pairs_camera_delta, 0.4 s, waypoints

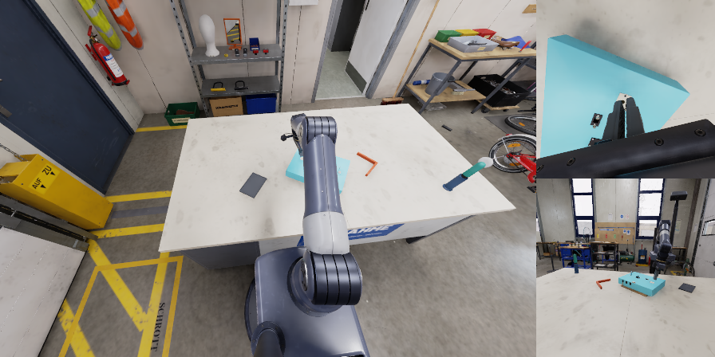R 187 -141 1011, 19 54 82, -25 -78 57, 6. Base. Head -6 54. Camera 843, 0 -59 -81

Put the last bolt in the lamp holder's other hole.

position x=-2 y=+5 z=+8 grip=-2
